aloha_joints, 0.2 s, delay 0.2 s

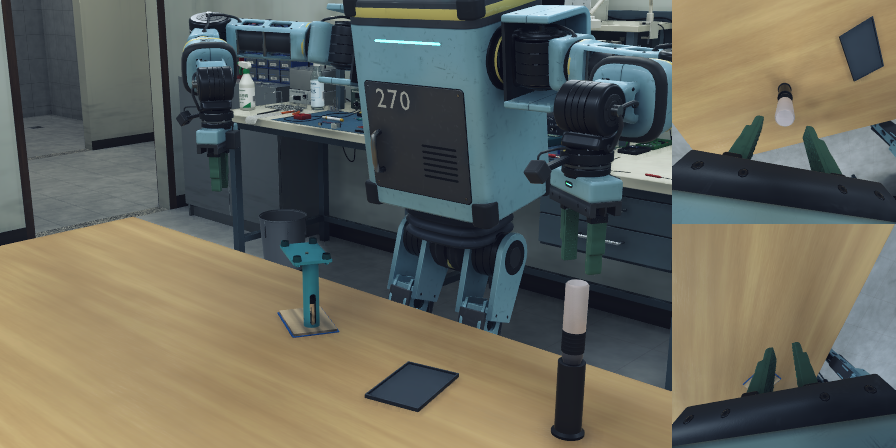R joints 110 62 -113 122 87 -76 -60, 366 -289 232, 0 0 -100, -87 -50 0, 24. L joints 92 80 -85 84 89 -89 154, 405 584 269, -1 0 -100, -50 -87 1, 56. Torso joints 511. Base. Camera 1469 1200 650, -67 -69 -27, -72 70 -1
[1.609, 1.390, -1.476, 1.458, 1.549, -1.559, 2.685, 0.51, 1.920, 1.076, -1.972, 2.137, 1.519, -1.327, -1.048, 0.22, 0.511, 0.000, 0.000, 0.000]

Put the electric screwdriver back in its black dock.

done
